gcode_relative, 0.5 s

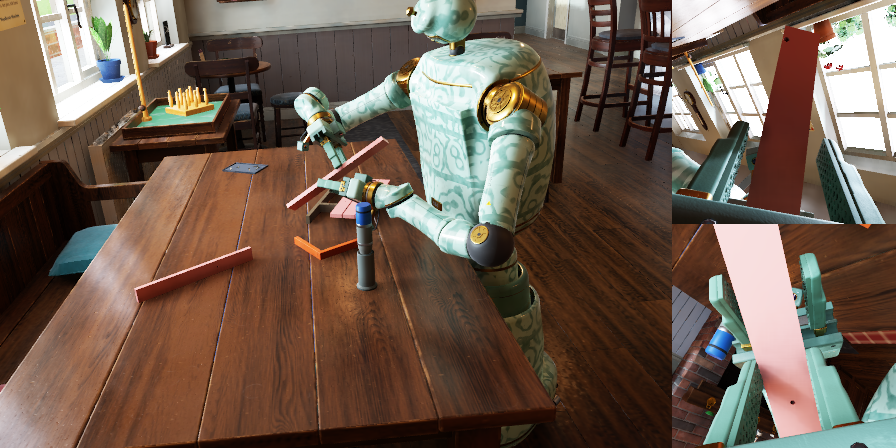R 404 -42 222, -10 78 -62, -67 -51 -53, 34. L 443 -42 173, 59 -81 2, 68 51 53, 52. Base. Camera 862 1346 683, -27 -88 -39, -94 32 -6

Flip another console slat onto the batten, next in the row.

T1 G91 G1 X-5.3 Y-51.9 Z-7.0 A-7.5 B7.9 C-7.5 S23.9
T2 G91 G1 X-21.0 Y59.6 Z13.9 A2.4 B9.6 C1.2 S57.0
